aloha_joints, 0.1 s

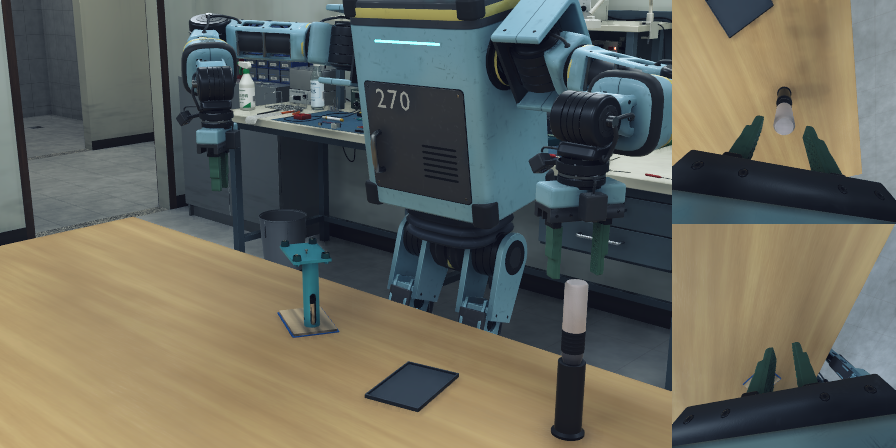R joints 109 62 -112 123 87 -77 -60, 366 -289 232, 0 0 -100, -87 -50 0, 24. L joints 65 78 -54 86 83 -92 65, 405 576 254, 0 -1 -100, -87 50 0, 56. Torso joints 511. Base. Camera 1469 1200 650, -67 -69 -27, -72 70 -1
[1.132, 1.369, -0.943, 1.494, 1.455, -1.599, 1.136, 0.51, 1.904, 1.081, -1.948, 2.139, 1.515, -1.339, -1.048, 0.22, 0.511, 0.000, 0.000, 0.000]

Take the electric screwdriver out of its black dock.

[1.118, 1.363, -0.997, 1.480, 1.438, -1.535, 1.133, 0.51, 1.918, 1.075, -1.974, 2.135, 1.519, -1.326, -1.048, 0.22, 0.512, 0.000, 0.000, 0.000]
